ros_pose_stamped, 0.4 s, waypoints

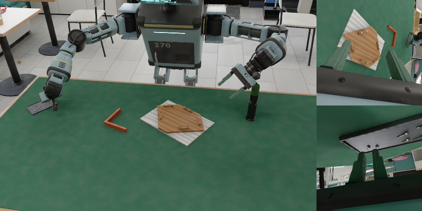R 484 -632 791, -51 -54 -67, 73 -68 -1, 14. L 575 317 984, 33 -72 -61, -26 -69 67, 69. Base. Camera 1770 258 1752, -79 -17 -59, -18 98 -4
right_pose: {position: {x: 0.4841, y: -0.6318, z: 0.7908}, orientation: {x: 0.837, y: 0.366, z: -0.373, w: 0.160}}
right_gripper: {position: 0.0138}
left_pose: {position: {x: 0.5746, y: 0.3172, z: 0.9839}, orientation: {x: 0.897, y: -0.053, z: 0.208, w: 0.387}}
left_gripper: {position: 0.0690}
base: {forward: 0.0000, left: 0.0000, turn_left: 0.000}

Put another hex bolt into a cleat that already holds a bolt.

right_pose: {position: {x: 0.4837, y: -0.6332, z: 0.7794}, orientation: {x: 0.837, y: 0.366, z: -0.373, w: 0.159}}
right_gripper: {position: 0.0132}
left_pose: {position: {x: 0.5746, y: 0.3172, z: 0.9841}, orientation: {x: 0.897, y: -0.053, z: 0.208, w: 0.387}}
base: {forward: 0.0001, left: 0.0002, turn_left: 0.000}
